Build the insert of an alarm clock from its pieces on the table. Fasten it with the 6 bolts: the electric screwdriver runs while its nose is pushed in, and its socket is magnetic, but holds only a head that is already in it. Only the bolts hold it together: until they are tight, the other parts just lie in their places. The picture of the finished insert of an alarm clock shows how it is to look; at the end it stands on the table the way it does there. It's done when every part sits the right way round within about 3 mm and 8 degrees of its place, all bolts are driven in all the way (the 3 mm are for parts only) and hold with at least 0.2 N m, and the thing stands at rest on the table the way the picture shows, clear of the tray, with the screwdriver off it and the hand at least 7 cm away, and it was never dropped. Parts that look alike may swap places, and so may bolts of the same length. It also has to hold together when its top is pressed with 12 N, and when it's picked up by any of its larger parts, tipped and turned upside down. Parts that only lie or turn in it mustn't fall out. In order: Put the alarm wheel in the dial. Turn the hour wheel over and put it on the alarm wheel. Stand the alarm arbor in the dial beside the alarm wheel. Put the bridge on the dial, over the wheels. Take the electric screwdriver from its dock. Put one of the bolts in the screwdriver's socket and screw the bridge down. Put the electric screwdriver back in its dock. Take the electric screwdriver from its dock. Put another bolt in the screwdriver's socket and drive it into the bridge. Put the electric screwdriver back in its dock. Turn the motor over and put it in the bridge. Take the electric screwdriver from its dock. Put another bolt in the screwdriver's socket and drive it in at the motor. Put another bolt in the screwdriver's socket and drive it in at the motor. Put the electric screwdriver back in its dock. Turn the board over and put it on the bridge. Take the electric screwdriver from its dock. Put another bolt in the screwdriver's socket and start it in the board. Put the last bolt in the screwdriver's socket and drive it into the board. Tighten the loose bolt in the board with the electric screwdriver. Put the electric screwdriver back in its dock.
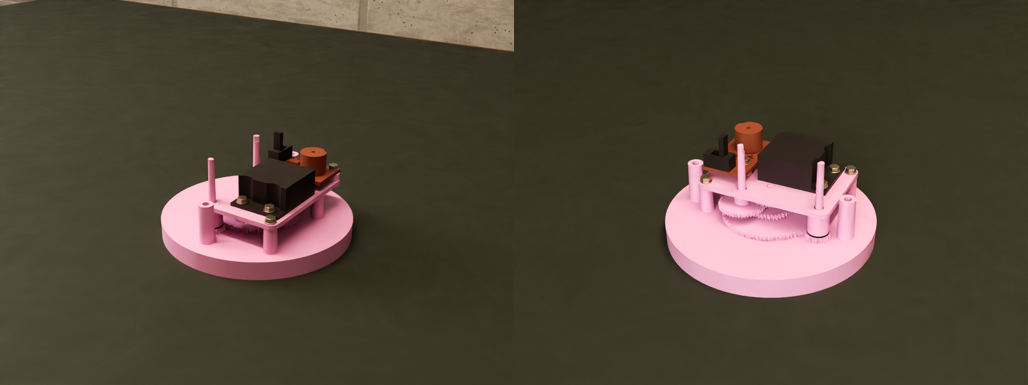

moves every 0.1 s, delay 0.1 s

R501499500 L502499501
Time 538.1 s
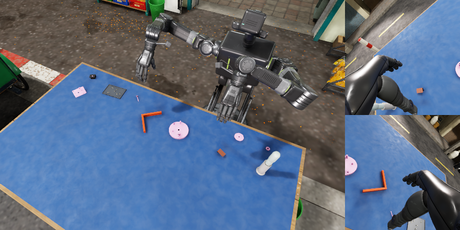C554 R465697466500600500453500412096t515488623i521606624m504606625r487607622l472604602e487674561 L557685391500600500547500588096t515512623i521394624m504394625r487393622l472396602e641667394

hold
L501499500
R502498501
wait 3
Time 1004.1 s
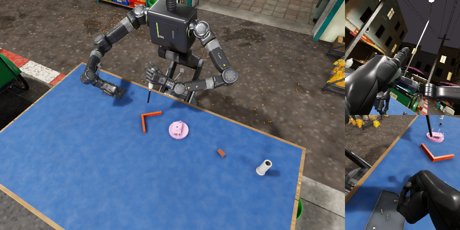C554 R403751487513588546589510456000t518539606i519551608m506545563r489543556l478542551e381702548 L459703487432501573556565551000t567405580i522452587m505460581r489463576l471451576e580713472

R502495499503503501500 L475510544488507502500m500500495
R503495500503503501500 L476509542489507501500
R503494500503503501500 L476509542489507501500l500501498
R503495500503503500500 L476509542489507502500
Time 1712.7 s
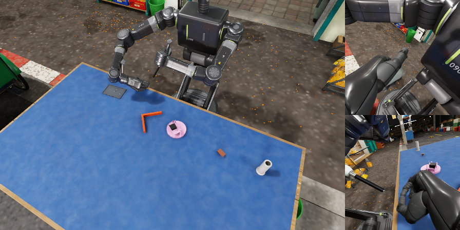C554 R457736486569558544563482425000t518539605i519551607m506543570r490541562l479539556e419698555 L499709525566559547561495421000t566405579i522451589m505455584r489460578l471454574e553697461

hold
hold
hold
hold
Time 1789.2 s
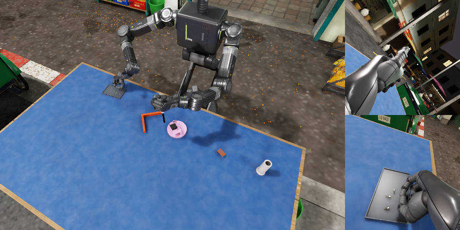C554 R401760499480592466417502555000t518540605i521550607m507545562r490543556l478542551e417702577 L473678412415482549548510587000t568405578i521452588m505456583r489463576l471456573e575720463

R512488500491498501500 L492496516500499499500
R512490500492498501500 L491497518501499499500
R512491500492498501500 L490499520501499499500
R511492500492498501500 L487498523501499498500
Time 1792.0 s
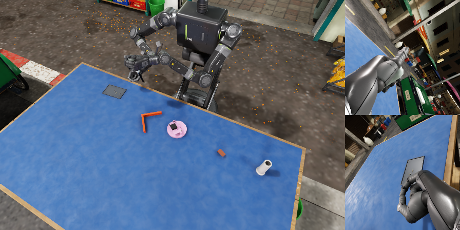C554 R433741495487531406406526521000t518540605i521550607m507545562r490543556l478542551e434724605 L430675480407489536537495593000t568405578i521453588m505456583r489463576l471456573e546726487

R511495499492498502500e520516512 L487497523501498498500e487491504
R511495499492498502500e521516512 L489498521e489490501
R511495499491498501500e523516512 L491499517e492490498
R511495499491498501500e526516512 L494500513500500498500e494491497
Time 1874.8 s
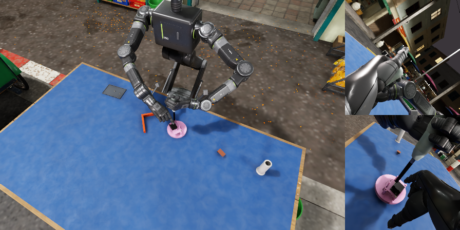C554 R488747423524597495570479431069t516490624i515604624m506543574r490540566l479539560e427697511 L490698429420478556554515583000t567405578i521453587m505457583r489464575l471458572e600696468

hold
hold
hold
hold
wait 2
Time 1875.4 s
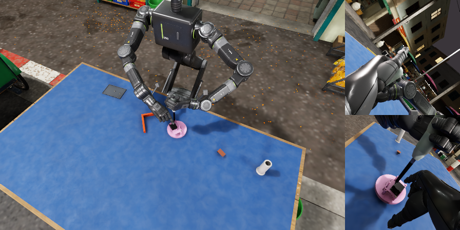C554 R488747423524597495570479431069t516490624i515604624m506543574r490540566l479539560e427697511 L490698429420478556554515583000t567405578i521453587m505457583r489464575l471458572e600696468

hold
hold
hold
hold
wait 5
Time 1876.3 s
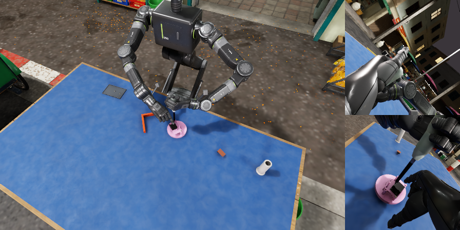C554 R488747423524597495570479431069t516490624i515604624m506543574r490540566l479539560e427697511 L490698429420478556554515583000t567405578i521453587m505457583r489464575l471458572e600696468

hold
hold
hold
hold
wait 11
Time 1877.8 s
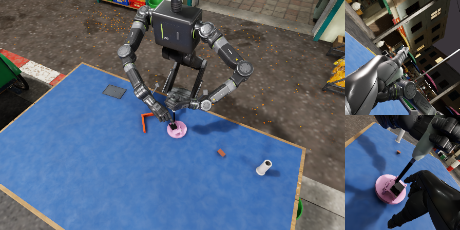C554 R488747423524597495570479431069t516490624i515604624m506543574r490540566l479539560e427697511 L490698429420478556554515583000t567405578i521453587m505457583r489464575l471458572e600696468

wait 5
L500499502
R499501502 L499503502
R498504502 L499508502
R498505502 L498510502
R498505501499501500500 L497510502
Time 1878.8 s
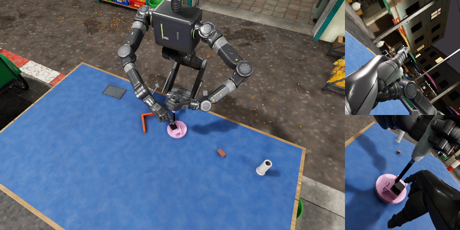C554 R488749423524597495570479431069t516490624i515604624m506543574r490540566l479539560e427698511 L490701429420478556554515583000t567405578i521453587m505457583r489464575l471458572e599698468

R499504501 L497509502
R499504502 L499507501
R499502502
hold
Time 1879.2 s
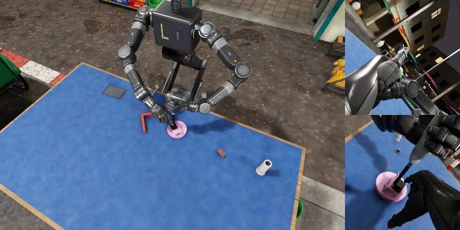C554 R488751423524597494569479431069t516490624i515604624m506543574r490540566l479539560e427700511 L489705429420478556554515583000t567405578i521453587m505457583r489464575l471458572e598700468

L499498502
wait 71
L498498501
L498499501
hold
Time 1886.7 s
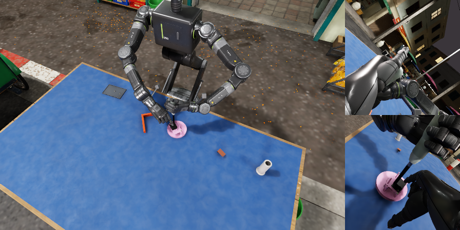C554 R487751423524597494569479431069t516490624i515604624m506543574r490540566l479539560e427700511 L489705429420478556554515583000t567405578i521453587m505457583r489464575l471458572e597700468

L500500502
hold
L500499501
L500499500
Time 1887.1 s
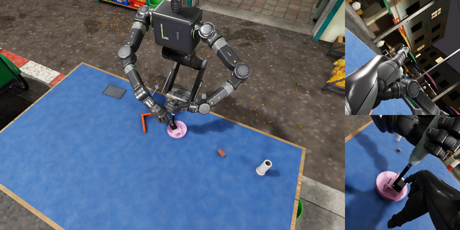C554 R487751423524597494569479431069t516490624i515604624m506543574r490540566l479539560e427700511 L489706429420478556554515583000t567405578i521453587m505457583r489464575l471458572e597700468

hold
L499499502
L500500502
L500500502
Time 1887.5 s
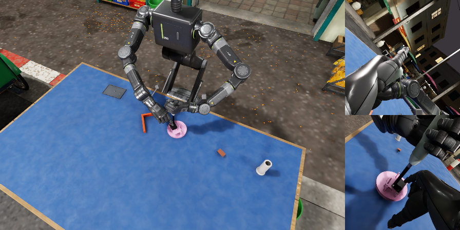C554 R487751423524597494569479431069t516490624i515604624m506543574r490540566l479539560e427700511 L489706429420478556554515583000t567405578i521453587m505457583r489464575l471458572e597700468

L500499502
hold
hold
L499499502
hold
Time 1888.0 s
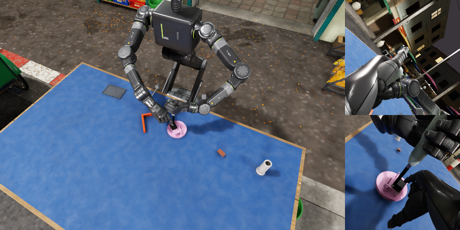C554 R487751423524597494569479431069t516490624i515604624m506543574r490540566l479539560e427700511 L489707429420478556554515583000t567405578i521453587m505457583r489464575l471458572e597700468

L499500502
hold
hold
L499499501
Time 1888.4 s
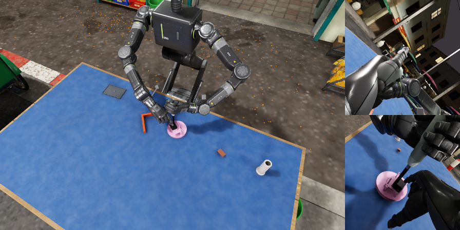C554 R487751423524597494569479431069t516490624i515604624m506543574r490540566l479539560e427700511 L489707429420478556554515583000t567405578i521453587m505457583r489464575l471458572e597701468

hold
L499499502
L500500502
hold
L499498501
L499498501
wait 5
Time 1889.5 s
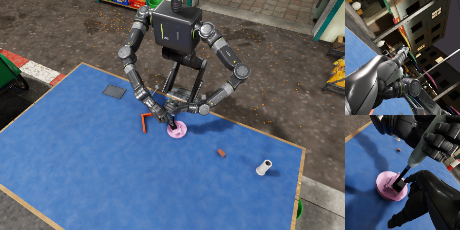C554 R487751423524597494569479431069t516490624i515604624m506543574r490540566l479539560e427700511 L489707429420479556554515583000t567405578i521453587m505457583r489464575l471458572e597701468

hold
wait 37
L500501502
L500503502
L500506501
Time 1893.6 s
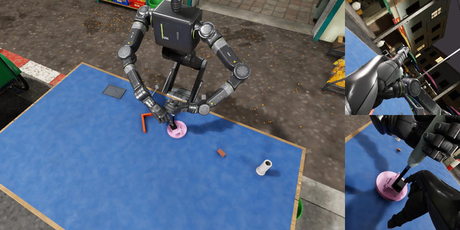C554 R487751423524597494569479431069t516490624i515604624m506543574r490540566l479539560e427700511 L489707429420479556554515583000t567405578i521453587m505457583r489464575l472458572e597701468

L499509501
L499509500
L500509500
L500510500
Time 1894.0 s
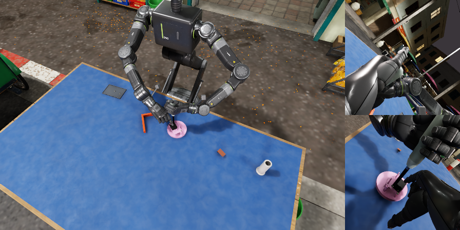C554 R488751423524597494569479431069t516490624i515604624m506543574r490540566l479539560e428700511 L489708430420479557554516582000t568405578i521453587m505457583r489464575l472458572e596701468

L500512500
L500512500
L500512500
hold
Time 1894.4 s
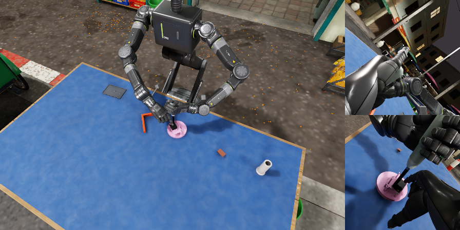C554 R488751423524597494569479431069t516490624i515604624m506543574r490540566l479539560e428700511 L488709430420480557554516582000t568405578i521453587m505457583r489464575l472458572e596701468

L501513499
Li500502495
hold
hold
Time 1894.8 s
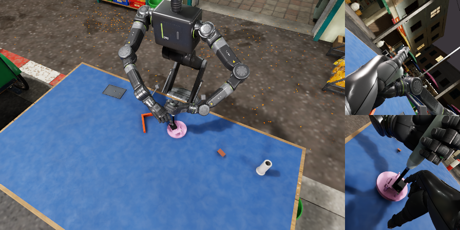C554 R488751423524597494569479431069t516490624i515604624m506543574r490540566l479539560e428700511 L489709430420480557554517582000t568405578i521453587m505456583r489464575l472458572e596701468

hold
L500513499
hold
hold
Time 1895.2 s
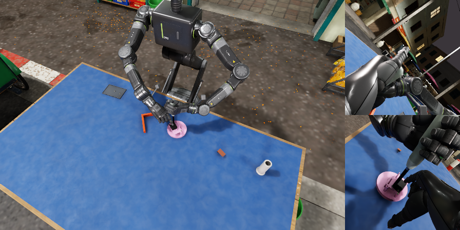C554 R488751423524597494569479431069t516490624i515604624m506543574r490540566l479539560e428700511 L488709430420480557554517582000t568405578i521453587m505456583r489464575l472458572e596702468

hold
hold
hold
L500513499
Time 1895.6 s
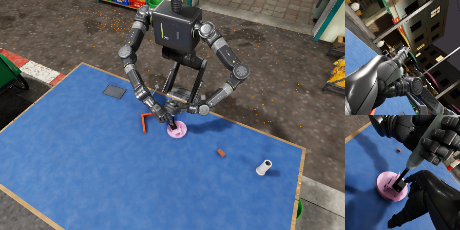C554 R488751423524597494569479431069t516490624i515604624m506543574r490540566l479539560e428700511 L488709430420480557554517582000t568405578i521453587m505456583r489464575l472458572e596702468

hold
L501513499
hold
hold
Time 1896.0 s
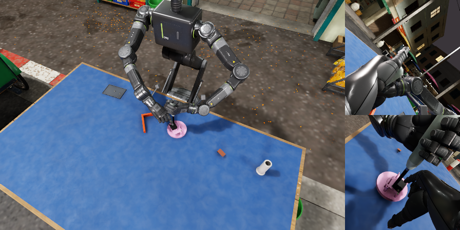C554 R488751423524597494569479431069t516490624i515604624m506543574r490540566l479539560e428700511 L489709430420480557554517582000t568405578i521453587m505456583r489464575l472458572e596702468

L500513499
hold
hold
L501513499
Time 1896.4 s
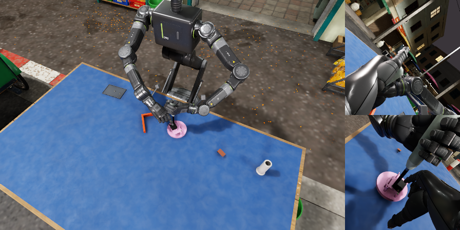C554 R488751423524597494569479431069t516490624i515604624m506543574r490540566l479539560e428700511 L488710430420480557554517582000t568405578i521453587m505456583r489464575l472458572e596702468

hold
hold
L500513499
hold
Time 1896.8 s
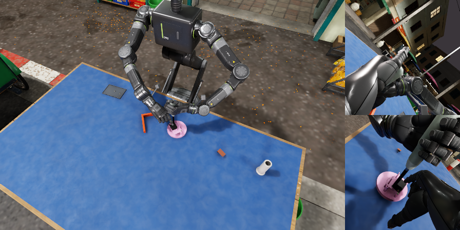C554 R488751423524597494569479431069t516490624i515604624m506543574r490540566l479539560e428700511 L489710430420480557554517582000t568405578i521453587m505456583r489464575l472458572e596702468

L500514499
hold
L501513499
hold
